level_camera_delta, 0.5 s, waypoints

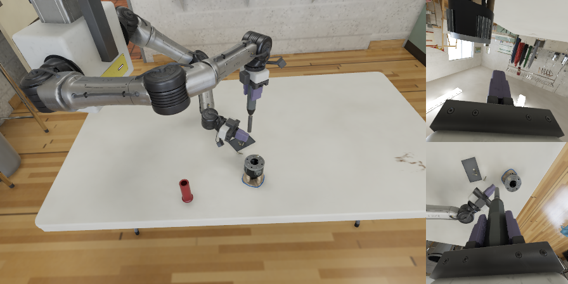R 106 543 757, -2 100 -1, 50 0 -86, 32. L 87 773 769, 85 21 -48, 49 0 87, 0. Base. Camera 940, -4 72 69, 100 6 0

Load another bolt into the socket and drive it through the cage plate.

R503498495500500500478 L477504519485494518500 B500500500
